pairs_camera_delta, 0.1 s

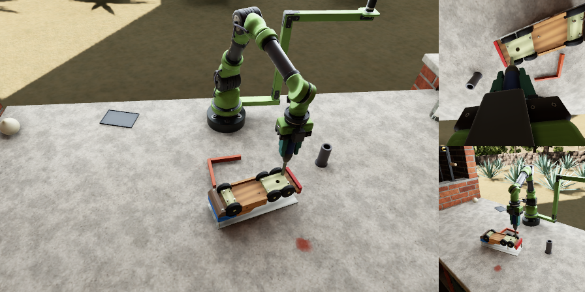R 215 13 981, -1 70 71, -98 13 -14, 32. Camera 1685, 1 -70 -71

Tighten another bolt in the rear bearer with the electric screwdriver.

position x=+0 y=+4 z=+4 rotation rx=-0.2 ry=+0.0 rz=-0.1 grip=-10
